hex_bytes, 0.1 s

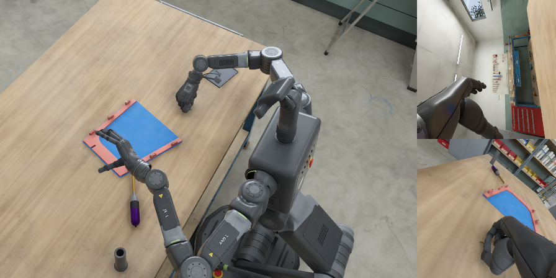R 104 1638 1349, 3 100 -6, -52 -4 -86, 0, tips 17 42 105, 20 52 106, 6 45 66, -10 42 58, -21 41 53. L -193 1304 871, -94 33 9, 8 48 -87, 96, tips 15 12 123, 21 -106 124, 4 -107 125, -13 -107 121, -27 -101 104. Base. Camera 1631, 10 80 59, 99 -12 0

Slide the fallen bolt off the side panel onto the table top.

80C7DD7FD80D80572BFF9800800800800800800800800800800800800800800800800800800800800800000800800800800800800800800800800800800800800800800800800
